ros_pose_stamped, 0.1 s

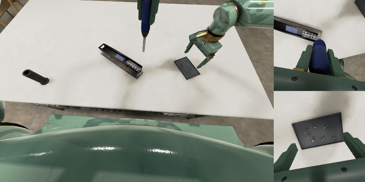R 529 -278 89, 0 0 -100, 89 46 0, 103. L 506 -7 291, -1 0 -100, -50 -86 0, 33. Base. Camera 166 3 485, 36 2 -93, 7 -100 0
right_pose: {position: {x: 0.5289, y: -0.2781, z: 0.0894}, orientation: {x: -0.520, y: -0.854, z: -0.001, w: 0.002}}
right_gripper: {position: 0.1025}
left_pose: {position: {x: 0.5063, y: -0.0070, z: 0.2913}, orientation: {x: -0.965, y: 0.261, z: 0.003, w: 0.001}}
left_gripper: {position: 0.0325}
base: {forward: 0.0000, left: 0.0000, turn_left: 0.000}

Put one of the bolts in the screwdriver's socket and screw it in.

right_pose: {position: {x: 0.5293, y: -0.2782, z: 0.0890}, orientation: {x: -0.521, y: -0.854, z: -0.001, w: 0.003}}
right_gripper: {position: 0.1048}
left_pose: {position: {x: 0.5097, y: -0.0139, z: 0.2894}, orientation: {x: -0.965, y: 0.261, z: 0.000, w: 0.000}}
left_gripper: {position: 0.0005}
